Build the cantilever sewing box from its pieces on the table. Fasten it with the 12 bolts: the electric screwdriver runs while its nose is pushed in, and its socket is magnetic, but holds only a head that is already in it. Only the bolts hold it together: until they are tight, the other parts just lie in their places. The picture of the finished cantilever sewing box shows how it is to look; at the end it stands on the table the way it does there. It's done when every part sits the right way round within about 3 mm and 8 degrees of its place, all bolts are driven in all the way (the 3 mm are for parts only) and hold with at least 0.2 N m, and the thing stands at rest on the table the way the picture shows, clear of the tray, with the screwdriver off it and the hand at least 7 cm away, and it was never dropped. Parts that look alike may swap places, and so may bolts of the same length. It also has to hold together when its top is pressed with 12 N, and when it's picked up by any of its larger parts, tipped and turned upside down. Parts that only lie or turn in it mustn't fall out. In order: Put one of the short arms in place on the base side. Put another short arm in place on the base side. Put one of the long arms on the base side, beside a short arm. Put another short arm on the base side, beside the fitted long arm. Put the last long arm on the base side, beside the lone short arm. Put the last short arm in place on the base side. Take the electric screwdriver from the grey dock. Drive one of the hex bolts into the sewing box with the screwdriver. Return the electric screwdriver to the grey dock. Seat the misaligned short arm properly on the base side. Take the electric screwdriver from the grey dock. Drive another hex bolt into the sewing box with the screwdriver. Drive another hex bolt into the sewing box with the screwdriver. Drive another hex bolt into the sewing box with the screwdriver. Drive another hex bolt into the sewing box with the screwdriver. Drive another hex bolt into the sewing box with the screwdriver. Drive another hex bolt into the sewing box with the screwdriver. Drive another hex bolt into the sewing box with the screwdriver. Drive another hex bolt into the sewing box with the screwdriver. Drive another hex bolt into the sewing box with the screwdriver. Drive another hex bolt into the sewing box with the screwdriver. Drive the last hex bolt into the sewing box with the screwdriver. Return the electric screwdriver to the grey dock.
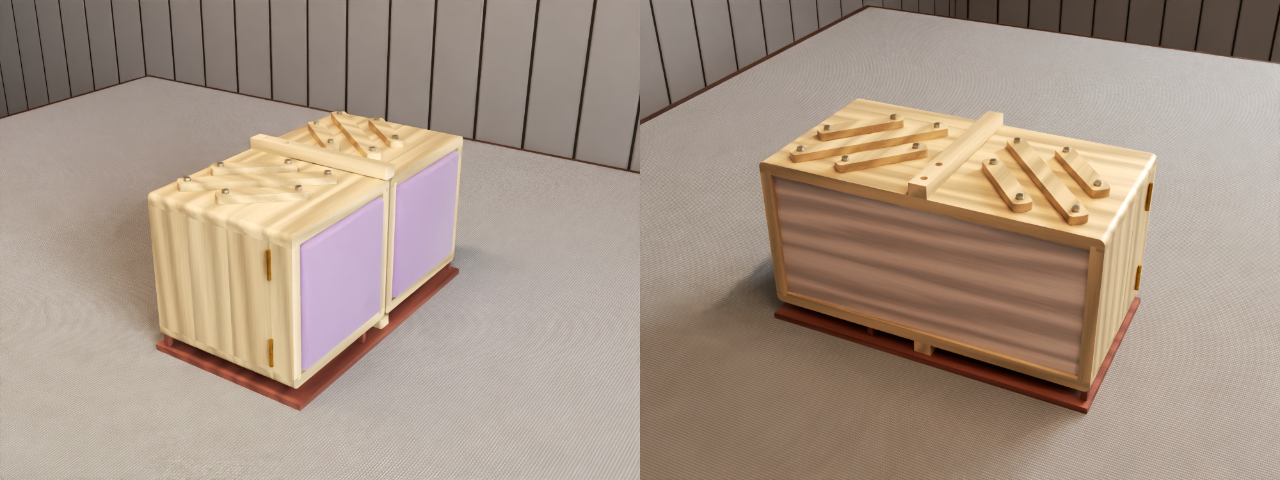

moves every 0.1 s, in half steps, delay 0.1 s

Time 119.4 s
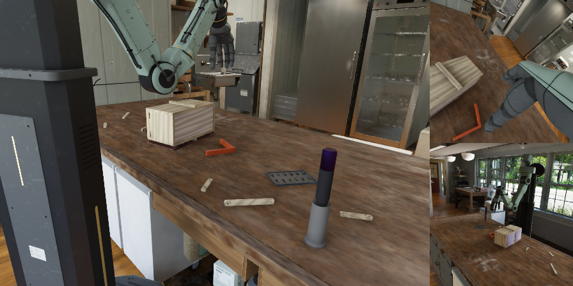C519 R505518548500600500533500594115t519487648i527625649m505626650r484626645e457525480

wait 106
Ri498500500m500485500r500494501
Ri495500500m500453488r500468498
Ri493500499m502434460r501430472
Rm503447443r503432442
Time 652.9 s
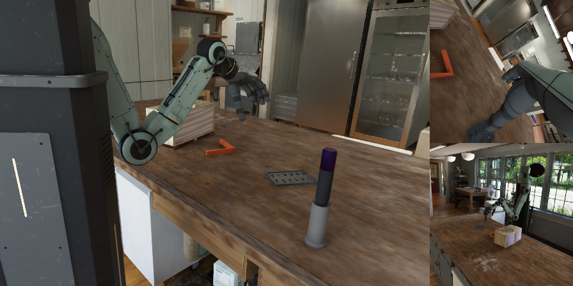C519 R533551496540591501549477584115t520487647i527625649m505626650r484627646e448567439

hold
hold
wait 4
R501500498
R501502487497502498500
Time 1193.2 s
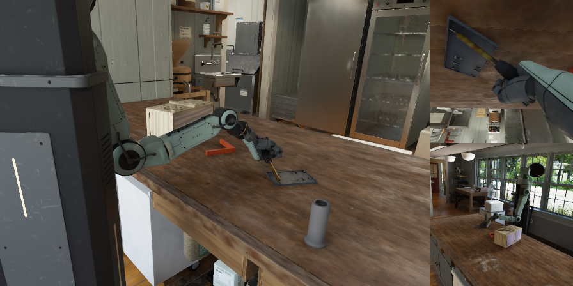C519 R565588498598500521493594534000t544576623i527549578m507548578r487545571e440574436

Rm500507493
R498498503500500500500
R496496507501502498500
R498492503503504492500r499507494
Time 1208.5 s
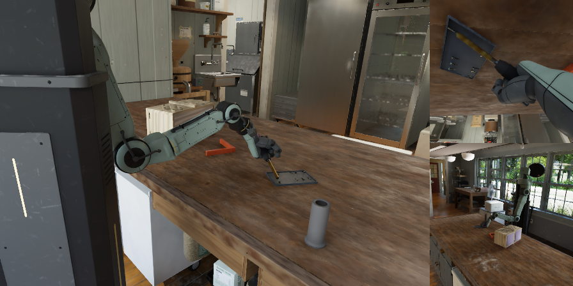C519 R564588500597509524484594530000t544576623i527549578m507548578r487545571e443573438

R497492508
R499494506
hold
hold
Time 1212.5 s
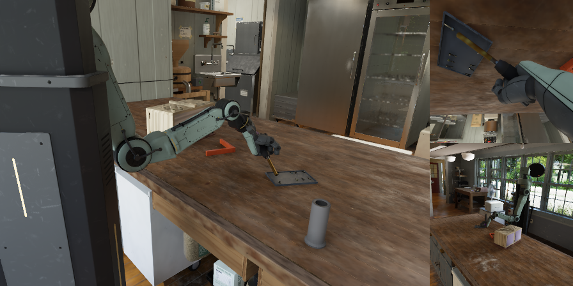C519 R564586502597509524484594530000t544576623i527549578m507548578r487545571e444573439

R500502500502496508500
R497506501503494514500
R497510501502492520500
R497512501500490523500
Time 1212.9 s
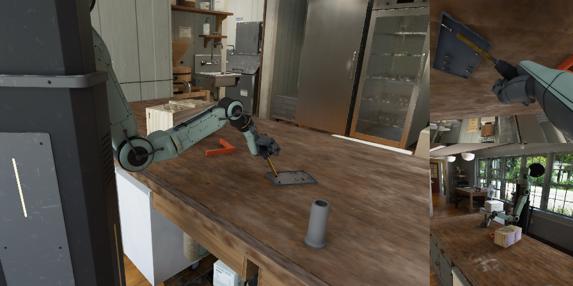C519 R564588503595516527476592531000t544576623i527549578m507548578r487545571e445572439

R497512501497490524500
R498510503493490526500i500507492
R498512503490488527500
R500512504488486528500
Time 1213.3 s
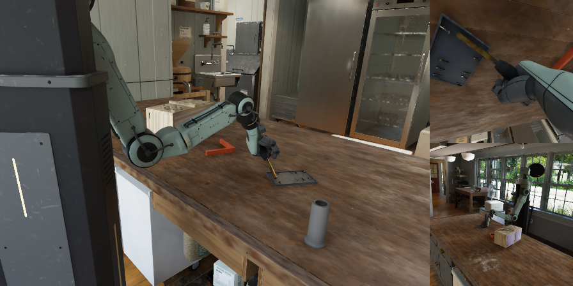C519 R563591503588533533457587526000t544576623i527549578m507548578r487545571e452570441

R499512502486488527500
R501512498488492519500
R500516496492496509500
R499512497
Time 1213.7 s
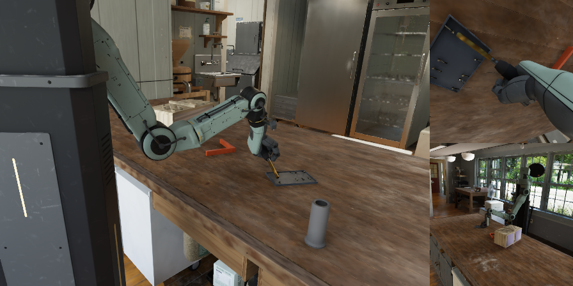C519 R562596503579549536443581515000t544576623i527549578m507548578r487545571e460566444

R500506500499500502500i501507492
R500502500
hold
hold
hold
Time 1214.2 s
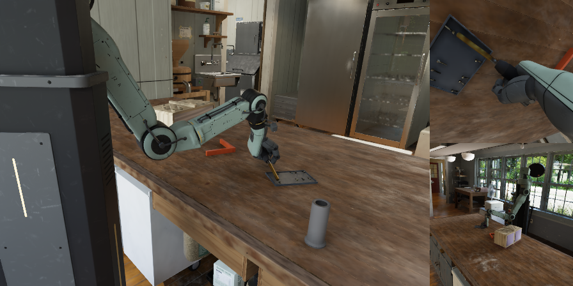C519 R562597503579550536443581514000t544576623i527549578m507548578r487545571e461565444

hold
hold
hold
hold
Ri501506491
hold
hold
hold
hold
Ri501507492
hold
hold
Rm500507493
hold
hold
hold
hold
hold
hold
hold
Rm500508494
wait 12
R501498498
R507496497499504502500
R509494496499506502500
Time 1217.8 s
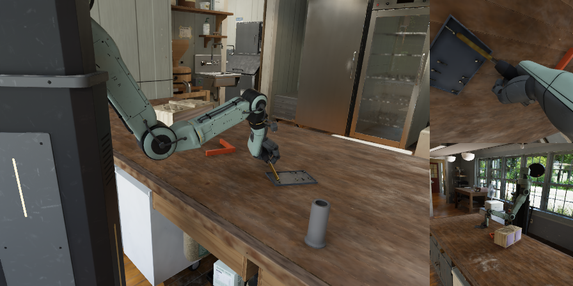C519 R563597503579550536443581515000t544576623i527549578m507548578r487545571e461565444

R507494497
R502496497
hold
R499498497
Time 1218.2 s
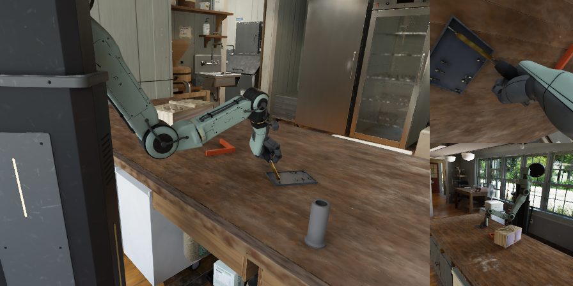C519 R564596502580550534443580516000t544576623i527549578m507548578r487545571e462565445

R500500496
hold
R499502497
R501504498
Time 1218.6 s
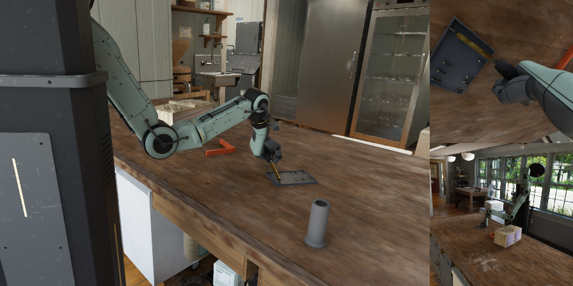C519 R564597502580550534443580516000t544576623i527549578m507548578r487545571e462565444

hold
hold
R498496503
R496496507500498504500
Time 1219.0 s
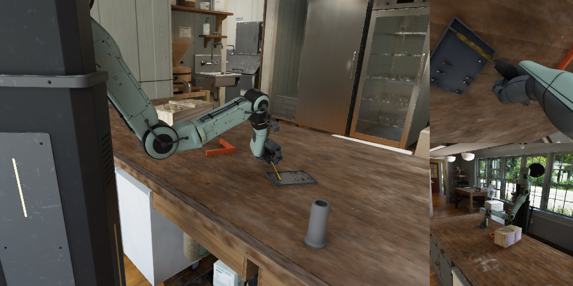C519 R565597502580550534443580516000t544576623i527549578m507548578r487545571e462565444

R494498506498496511500
R495502504498494515500
R496502500497494517500
R495502497496494514500
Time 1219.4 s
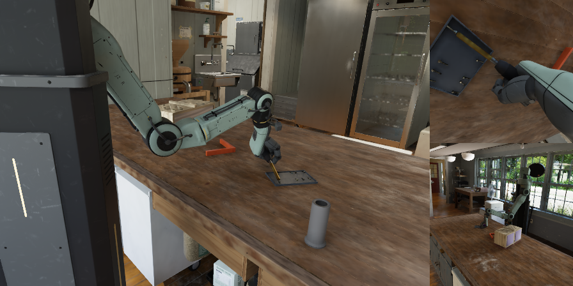C519 R563598503574556536436576513000t544576623i527549578m507548578r487545571e465563446

R498500496
R500500496
R500502496
R500502496499500502500
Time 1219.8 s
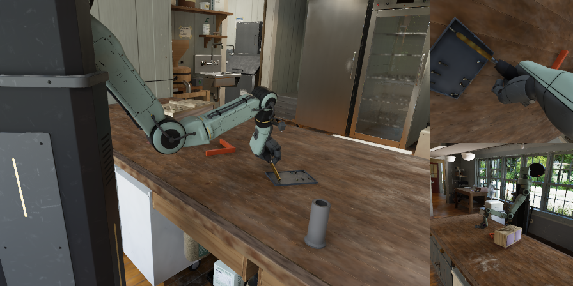C519 R563599502571560537433573511000t544576623i527549578m507548578r487545571e467562446

R499502497
hold
R497498505501500503500
R495494508500498504500
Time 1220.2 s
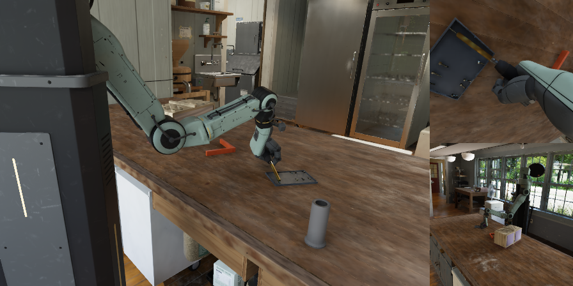C519 R563599502571560537433573511000t544576623i527549578m507548578r487545571e467562446

R494494506498494511500
R494498501499494516500
R496498500498494518500i500507492
R497500498498494515500
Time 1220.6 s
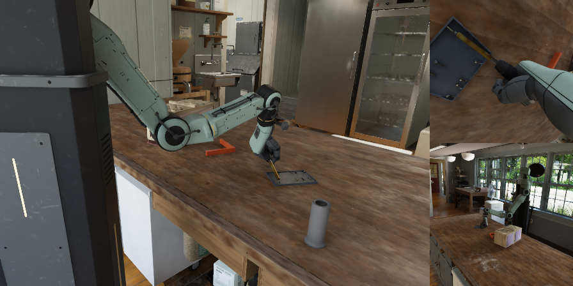C519 R561599503564566539426567509000t544576623i527549578m507548578r487545571e470559447

R499500497
R499502494
R498502496i501507492
R501502498
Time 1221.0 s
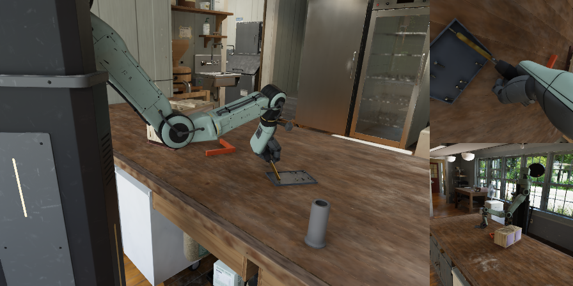C519 R561600503561569540423564507000t544576623i527549578m507548578r487545571e473558447

R502502497
R501500498
R497496505499500502500
R493494507500498504500
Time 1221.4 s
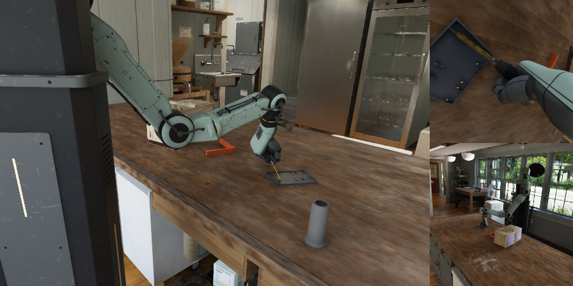C519 R561600503560569540423564507000t544576623i527549578m507548578r487545571e473557447

R492494505500494512500
R494496501499492516500
R496498500499492516500
R495502497499494513500
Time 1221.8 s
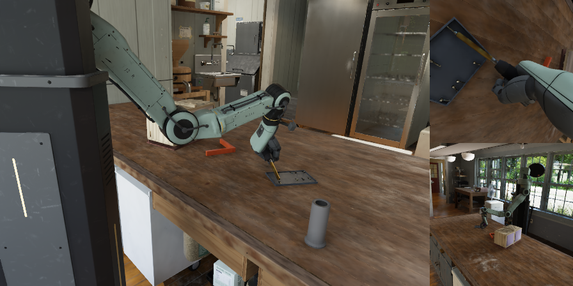C519 R560600504553574542418557503000t544576623i527549578m507548578r487545571e476555448

R498500496
R499500494498500503500
R500500496i501507492
hold
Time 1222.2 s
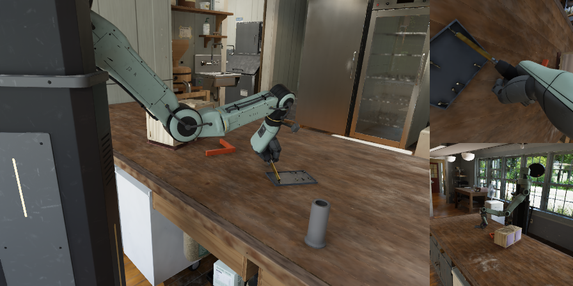C519 R559601503549576543415553502000t544576623i527549578m507548578r487545571e479553448

R501502498
Rr499507494
R499496497
R498492499
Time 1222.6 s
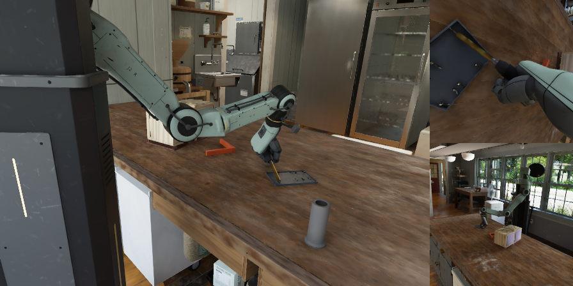C519 R559601503549576543415553502000t544576623i527549578m507548578r487545571e479553448

R497492501
R498492503
R497492505
R497492508
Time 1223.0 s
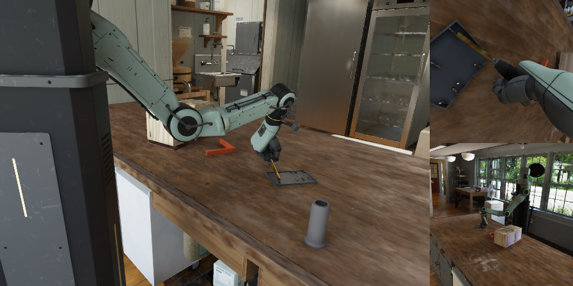C519 R559600503549576543415553502000t544576623i527549578m507548578r486545570e479553449

R497490508
R497488508
R497490508
R499492506
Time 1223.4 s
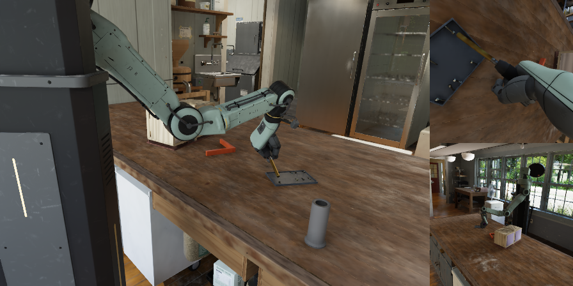C519 R559598505549576543415553502000t544576623i527549578m507548578r486545570e479552450

hold
hold
Rr499507495
Rm499507493
hold
hold
hold
Rr500507495
Rm500508494
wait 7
Rm500508494
hold
hold
hold
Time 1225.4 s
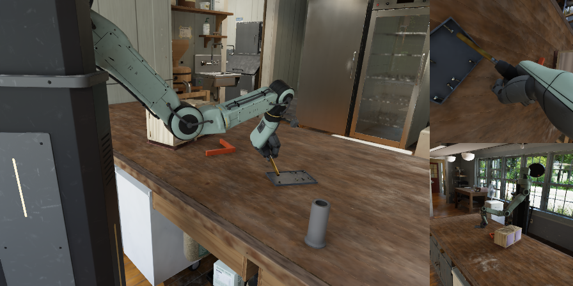C519 R559597505549576543415553502000t544576623i527549578m507548578r487545571e480552450

hold
hold
hold
Rm501507493
hold
hold
hold
hold
Rm500508494
hold
hold
Rm499508494r499507494
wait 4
R498498499500500500500
R500498500500502496500
R504498500500506488500
R507496500500510481500m500507493
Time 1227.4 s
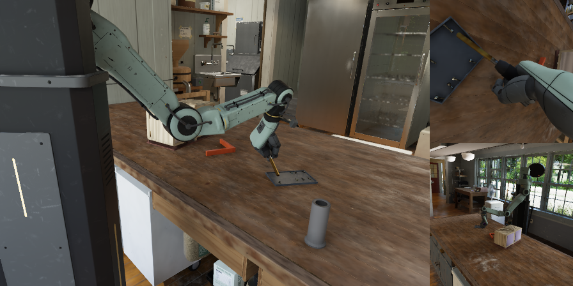C519 R559597505551575542417555503000t544576623i527549578m507548578r487545571e479553450

R510494499500512474500
R508492498502514471500
R507492497503514469500r499507495
R507490497504514467500
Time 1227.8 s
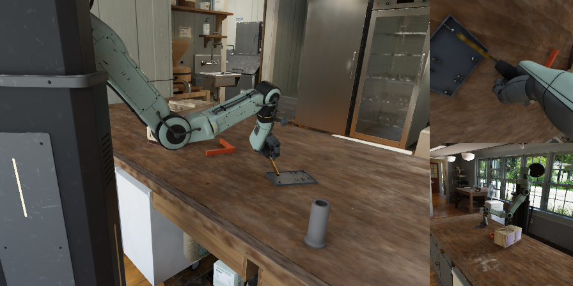C519 R562596505569562537430571511000t544576623i527549578m507548577r487545570e471559448

R506488499504512467500m500508494
R502488497506510468500
R500488496505510470500
R498490496503508476500
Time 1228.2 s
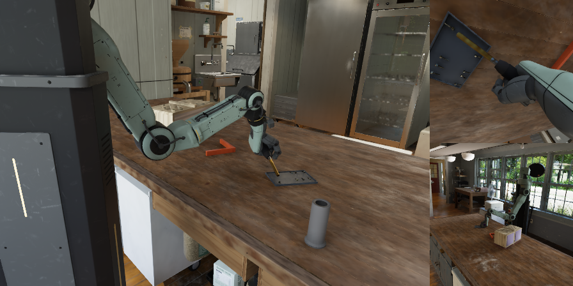C519 R564593504585541533451585519000t544576623i527549578m507548578r486545571e460566445

R498492499503506483500
hold
R498498499499500497500
hold
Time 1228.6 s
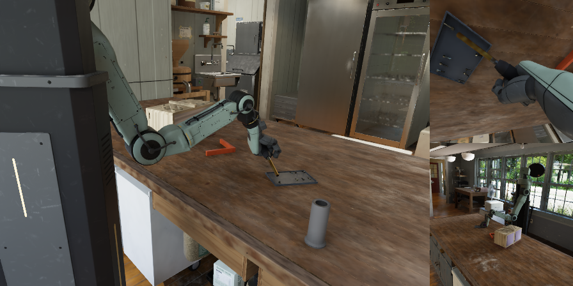C519 R564591504590531530461589522000t544576623i527549578m507548578r486545571e453569443

Rr500507495
hold
hold
hold
hold
hold
hold
hold
hold
hold
hold
Rr499507495
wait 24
R501498498500502500500
R502500497503504495500
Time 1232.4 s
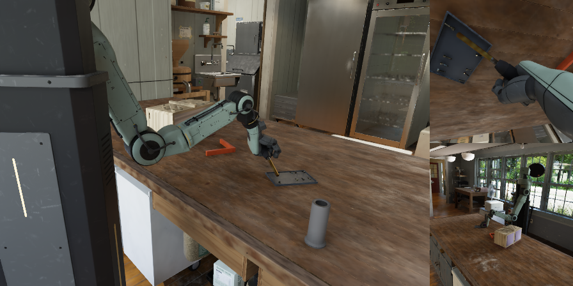C519 R564591504590531531462590522000t544576623i527549578m507548578r487545571e453569442

R503500492504506490500
R505502489502508485500
R505504492504508486500
R500506496501504494500
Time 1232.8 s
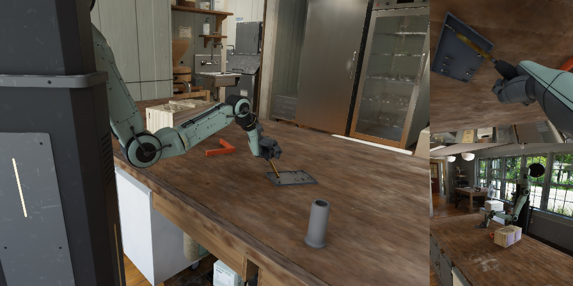C519 R565591502593523527470592526000t544576623i527549578m507548578r487545571e449571441

R498504499
hold
hold
hold
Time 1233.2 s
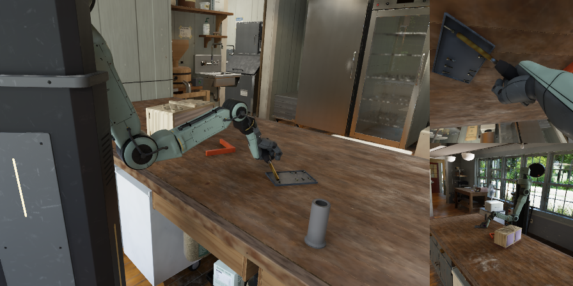C519 R566592502595520526473592527000t544576623i527549578m507548578r487545570e448571440

Rr500507494
hold
hold
hold
hold
Rr499507495
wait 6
Rm501508494
hold
hold
Rm500508494
hold
hold
hold
hold
Rm499508494
hold
hold
R500500500
R500502500
hold
hold
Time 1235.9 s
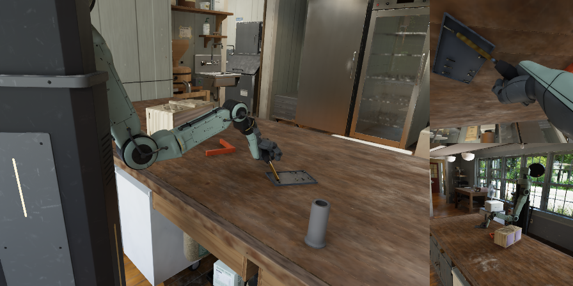C519 R566592502595520526473592527000t544576623i527549578m507548578r487545571e448571440

hold
hold
hold
hold
hold
Rm500508494
hold
hold
hold
hold
hold
hold
hold
Rm501507493
hold
Rr499506495
R500500500
Rm500508494
hold
hold
hold
hold
Rm499508494
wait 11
Rm500508493
Rr500507495
hold
hold
Rm501508494
hold
hold
hold
hold
Rm500508494
hold
hold
Rm499508494
hold
hold
Rr499506494
hold
hold
hold
Rm500507493
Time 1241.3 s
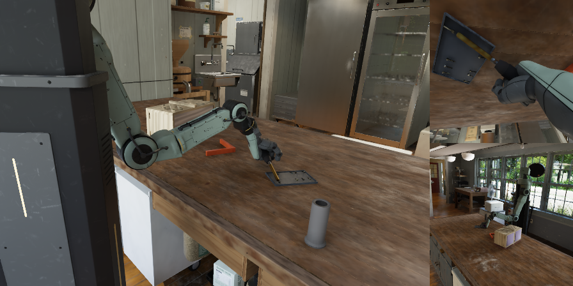C519 R566592502595520526473593527000t544576623i527549578m507548578r487545570e448571440

hold
R499498497502500501500
R500494493
R501494491502500501500m500508494
R501496494r500507495
R502498497
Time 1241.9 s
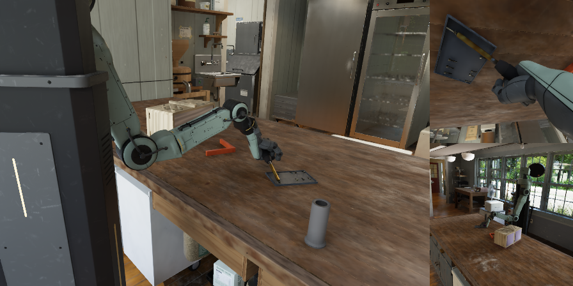C519 R566592500595520526473592528000t544576623i527549578m507548577r487545570e448571439

R501498498
R499500497
R499502497
R501502498
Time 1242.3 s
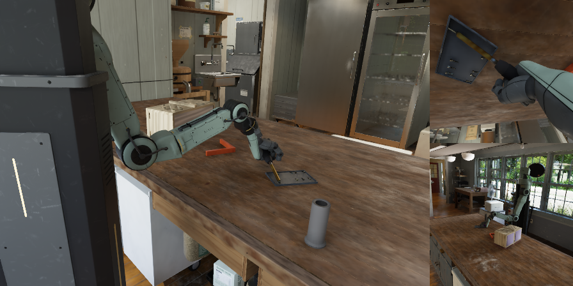C519 R566592500595519526473592528000t544576623i527549578m507548578r487545570e448571439

R503502499
R502500501
R497496505500500500500
R494494506503502495500r499506495
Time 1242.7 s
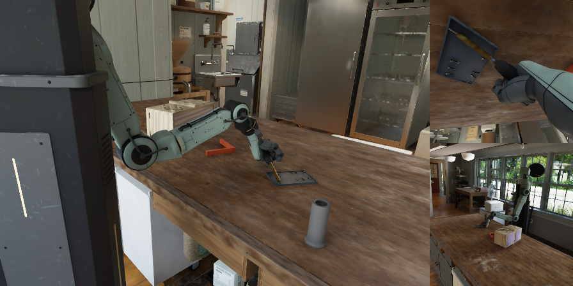C519 R566592500595520526473592528000t544576623i527549578m507548578r487545571e448571439

R496490502505504489500
R499488497504506486500
R501490494504506486500
R501494491502504489500
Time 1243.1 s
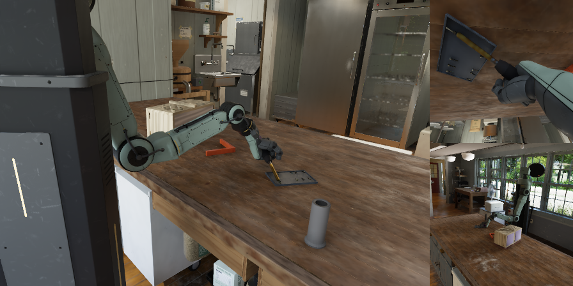C519 R566590500597512523481593531000t544576623i527549578m507548578r487545571e445572439

R501496494500502496500
R500498496
hold
R501502498
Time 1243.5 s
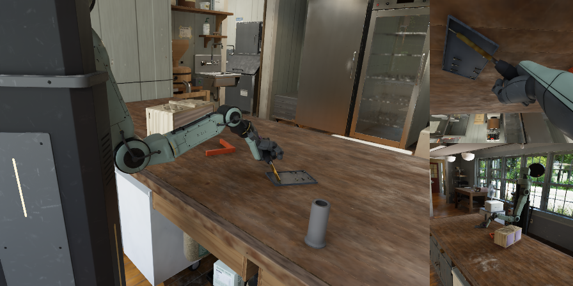C519 R567589499597507521487594532000t544576623i527549578m507548578r487545571e443573437

R501502498
R497500501
R496498507500500500500
R496494507500502496500
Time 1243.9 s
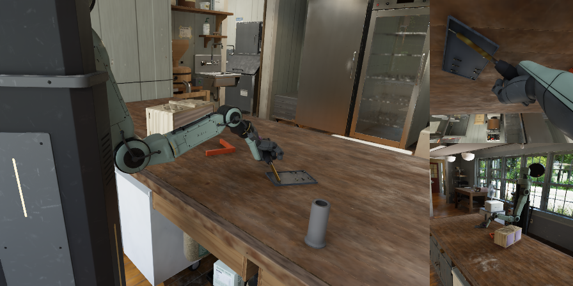C519 R566590499598507521487594532000t544576623i527549578m507548578r487545571e443573437

R499488502502506489500
R499488497504506486500
R499488494505506484500
R500492493502504489500
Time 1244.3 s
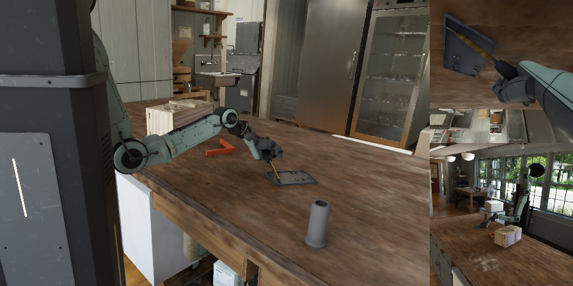C519 R566588499598499518495594534000t544576623i527549578m507548578r487545571e441574437

hold
R500500496500500500500m500508494
R500502496
R501502498
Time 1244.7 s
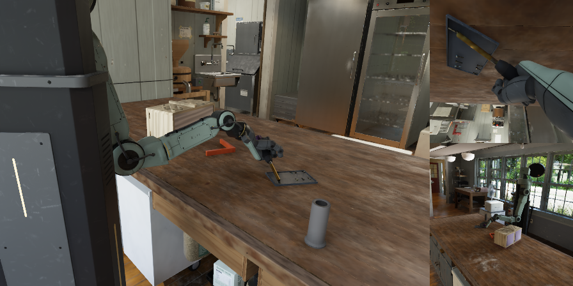C519 R566587498598494516500594535000t544576623i527549578m507548578r487545571e439574436

R501502498
R501500498
R499496497
R498496499
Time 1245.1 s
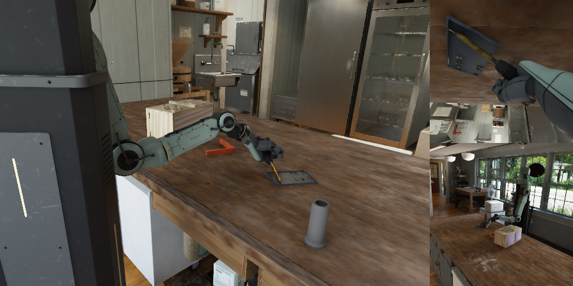C519 R567587498598494516500594535000t544576623i527549578m507548578r487545571e439574436

R497496501
R497494505
R497490508
R499490509
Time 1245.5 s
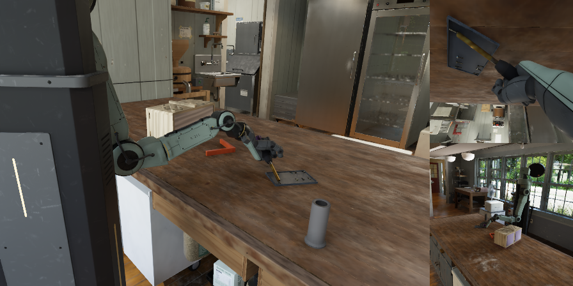C519 R566586498598494516500594535000t544576623i527549578m507548578r487545571e439574436

R497490508
R497490508r500507496
R497492508
R499494506
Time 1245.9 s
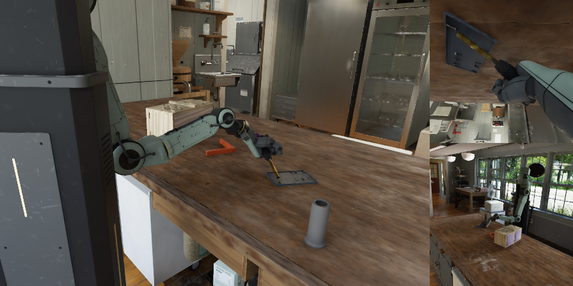C519 R566584500598494516500594535000t544576623i527549578m507548578r487545571e439574437

hold
hold
Rr499506495
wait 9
Rr499506494
hold
hold
hold
